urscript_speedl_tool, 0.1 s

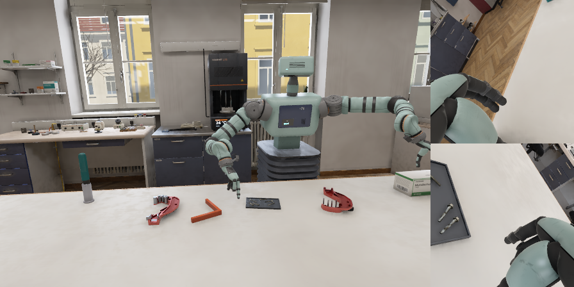R 65 454 1031, -4 100 -1, 37 0 -93, 61, tips 13 -10 103, 13 89 104, 5 36 63. L 895 357 1025, 0 100 0, -88 0 48, 60, tips 13 -3 105, 17 -75 106, 3 -76 105. Base. Camera 515, -1 22 98, 100 3 0

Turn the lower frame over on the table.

speedl(in_tool([0.000, 0.000, -0.014, 0.00, 0.00, 0.00]), a=5) # right
rq_move(64) # right
set_thumb([0.000, 0.000, 0.000]) # right
set_index([0.000, 0.000, 0.000]) # right
set_middle([0.000, 0.000, 0.000]) # right
speedl(in_tool([0.000, 0.000, 0.000, 0.00, 0.00, 0.00]), a=5) # left
rq_move(66) # left
set_thumb([0.000, 0.000, 0.000]) # left
set_index([0.000, 0.000, 0.000]) # left
set_middle([0.000, 0.000, 0.000]) # left
set_base([0.000, 0.000, 0.00])
